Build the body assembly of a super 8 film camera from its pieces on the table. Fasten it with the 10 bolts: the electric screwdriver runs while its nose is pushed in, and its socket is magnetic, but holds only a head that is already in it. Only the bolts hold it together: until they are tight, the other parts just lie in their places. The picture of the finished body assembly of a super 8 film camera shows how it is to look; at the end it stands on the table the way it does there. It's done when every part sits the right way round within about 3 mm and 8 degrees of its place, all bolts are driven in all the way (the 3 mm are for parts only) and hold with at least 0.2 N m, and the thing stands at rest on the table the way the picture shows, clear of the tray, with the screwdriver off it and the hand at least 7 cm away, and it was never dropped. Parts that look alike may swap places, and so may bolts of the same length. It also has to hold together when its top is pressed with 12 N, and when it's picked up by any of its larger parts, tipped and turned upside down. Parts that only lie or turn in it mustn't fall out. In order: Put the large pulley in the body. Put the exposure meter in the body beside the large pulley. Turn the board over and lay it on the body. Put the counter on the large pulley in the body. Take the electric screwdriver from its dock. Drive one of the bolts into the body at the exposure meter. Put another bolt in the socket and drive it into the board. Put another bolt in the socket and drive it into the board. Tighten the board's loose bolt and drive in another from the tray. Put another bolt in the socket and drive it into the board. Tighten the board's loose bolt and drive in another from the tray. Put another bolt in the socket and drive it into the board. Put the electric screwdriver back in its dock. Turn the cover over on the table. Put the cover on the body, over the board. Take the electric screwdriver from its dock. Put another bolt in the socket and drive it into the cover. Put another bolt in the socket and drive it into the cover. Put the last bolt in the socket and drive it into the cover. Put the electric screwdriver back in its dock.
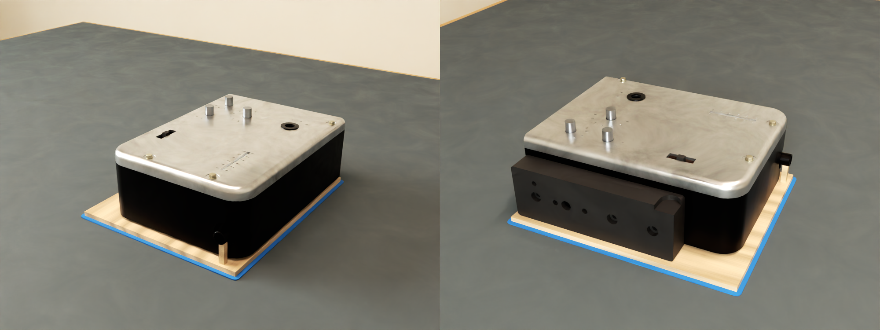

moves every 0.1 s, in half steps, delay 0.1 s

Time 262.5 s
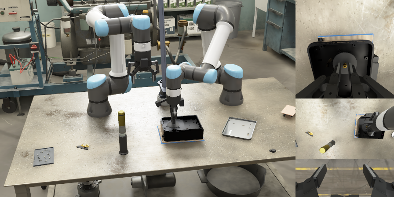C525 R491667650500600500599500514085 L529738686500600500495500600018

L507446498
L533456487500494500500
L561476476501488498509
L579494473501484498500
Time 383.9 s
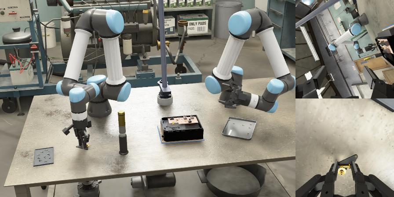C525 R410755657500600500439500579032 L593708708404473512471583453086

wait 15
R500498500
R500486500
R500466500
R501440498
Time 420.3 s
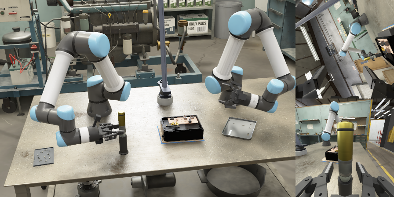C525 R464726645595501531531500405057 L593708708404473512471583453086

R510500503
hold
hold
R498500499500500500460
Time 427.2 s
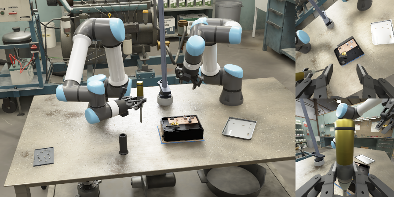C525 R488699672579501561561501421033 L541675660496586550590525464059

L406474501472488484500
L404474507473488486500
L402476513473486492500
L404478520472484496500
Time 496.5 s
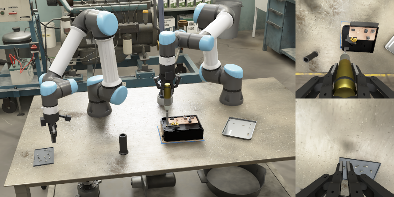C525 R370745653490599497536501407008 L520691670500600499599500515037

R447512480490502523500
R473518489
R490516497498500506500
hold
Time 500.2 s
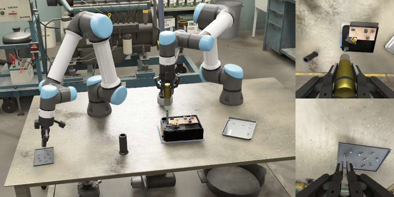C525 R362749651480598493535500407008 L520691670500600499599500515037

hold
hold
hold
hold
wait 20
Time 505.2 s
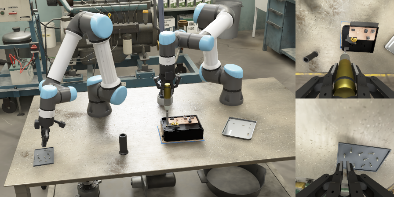C525 R362749651480598493535500407008 L520691670500600499599500515037

hold
hold
hold
hold
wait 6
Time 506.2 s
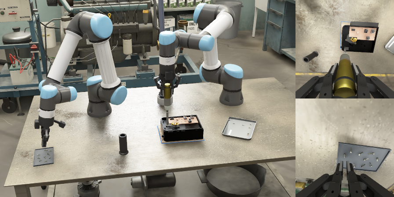C525 R362749651480598493535500407008 L520691670500600499599500515037

hold
hold
hold
hold
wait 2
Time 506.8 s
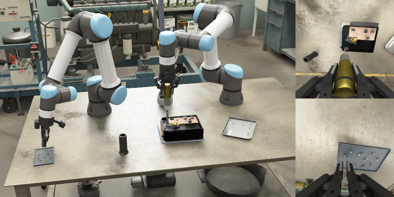C525 R362749651480598493535500407008 L520691670500600499599500515037

hold
hold
hold
hold
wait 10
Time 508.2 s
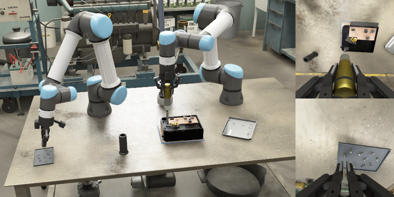C525 R362749651480598493535500407008 L520691670500600499599500515037

hold
hold
hold
hold
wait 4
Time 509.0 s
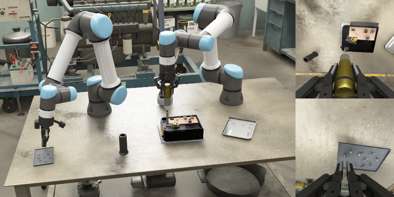C525 R362749651480598493535500407008 L520691670500600499599500515037

hold
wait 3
R500502500 L500500500
R498510499500498500500 L500508500
R498520499 L500518500
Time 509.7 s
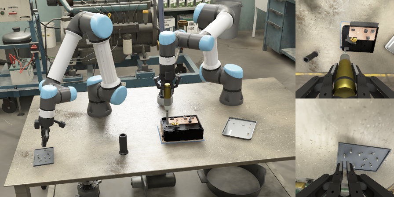C525 R362749651480598493535500407008 L520691670500600499599500515037

R500524500500498500500 L501524498
R500522500 L501524498
R500518500 L501518498
R500512500 L500510500
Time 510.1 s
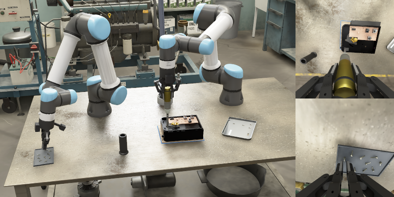C525 R362754651480598493537501407008 L520697670500600500599500515037

R500506500 L499504502
R499504502 L499502502
hold
R498502499500500500492 L502500501
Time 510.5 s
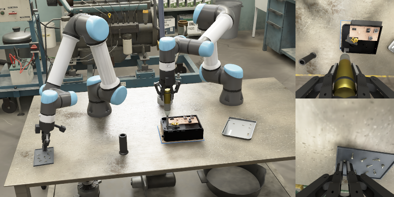C525 R362755651480598492537500407008 L520699670500600500599500515037

hold
L500502500
L498502499
L497502500
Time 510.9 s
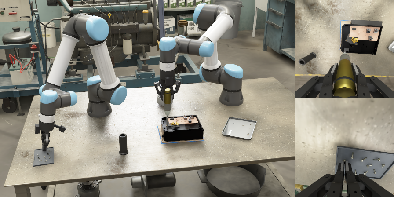C525 R362755650480598492537500407002 L520699670500600499599500515037

L497502500
L496502502
L499502502
L500502503
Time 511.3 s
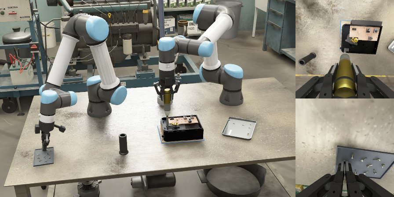C525 R362755650480598492537500407002 L519699670501600499599500515037

L502500501
L501500498
hold
hold
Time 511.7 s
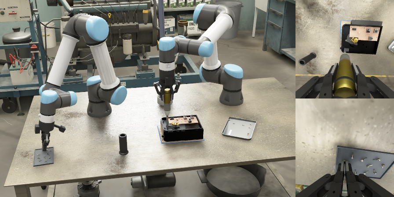C525 R362755650480598492537500407002 L520699670500600499599500515037

L500502500
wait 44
L500498500
L498496499
L498498499
hold
L501500498
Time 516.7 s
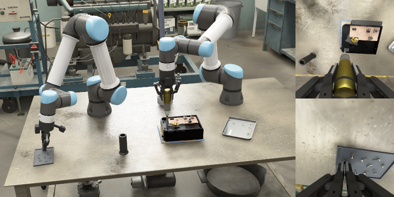C525 R362755650480598492537500407002 L520699670500600500599500515037

L503500500
L501500498
L500500497
L498500499
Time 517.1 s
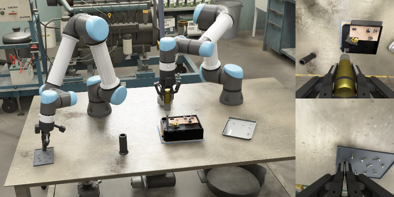C525 R362755650480598492537500407002 L520699670499600500599501515037

hold
L499500502
L502500501
hold
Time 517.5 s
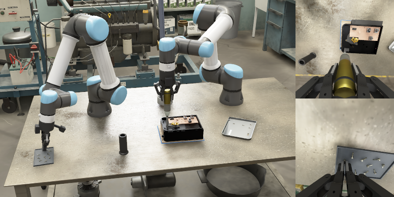C525 R362755650480598492537500407002 L520699670500600499599500515037

L501498498
hold
hold
hold
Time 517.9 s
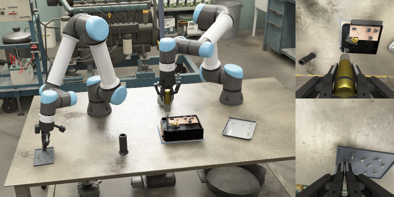C525 R362755650480598492537500407002 L520699670500600500599500515037

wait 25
L498498499
L498500499
L498502499
L499502502
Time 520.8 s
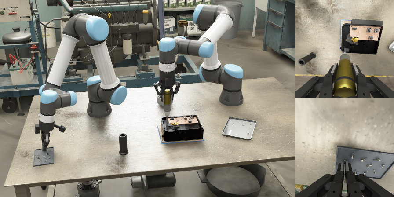C525 R362755650480598492537500407002 L520699670500600500599500515037

L500502503
L500502503
L502502501
hold
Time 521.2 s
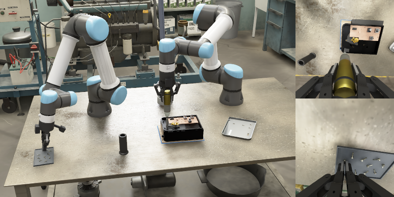C525 R362755650480598492537500407002 L520700670500600499599501515037

hold
L501500498
L498502499
hold
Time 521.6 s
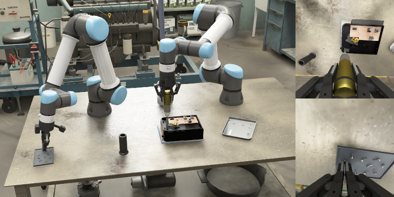C525 R362755650480598492537500407002 L520700670499600500599501515037

L497502500
L499502502
L502500501
hold
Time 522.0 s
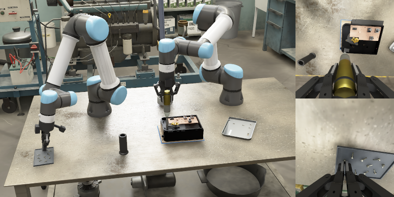C525 R362755650480598492537500407002 L519700670500600499599500515037

hold
hold
L500502500
L500500500
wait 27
L499502502
hold
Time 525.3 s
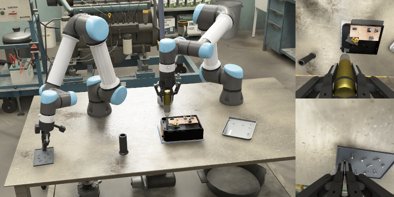C525 R362755650480598492537500407002 L520700670500600499599500515037

hold
L500504500
hold
hold
L500502500
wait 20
L500506500
L500512500
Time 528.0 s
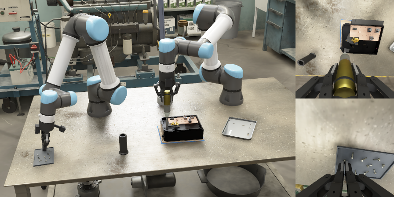C525 R362755650480598492537500407002 L520700670500600499599500515037

L500514500
L500512500
L500512500
hold
